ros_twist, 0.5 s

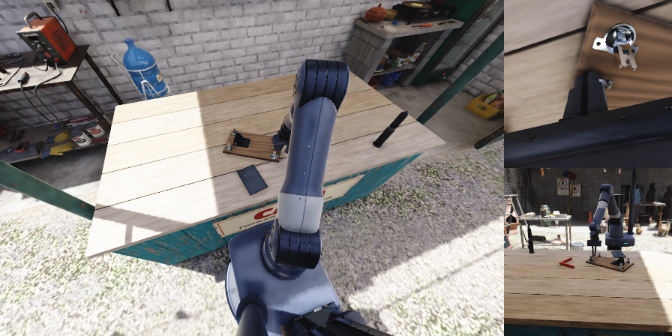R 534 -194 791, 28 0 -96, -1 100 0, 5. Base. Camera 9 131 1469, 54 -18 -82, -31 -95 0

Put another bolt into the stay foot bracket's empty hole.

twist: {linear: {x: -0.002, y: 0.001, z: 0.000}, angular: {x: 0.00, y: 0.00, z: 0.00}}
gripper: {position: 0.020}
cmd_vel: {linear: {x: 0.000, y: 0.000}, angular: {z: 0.000}}
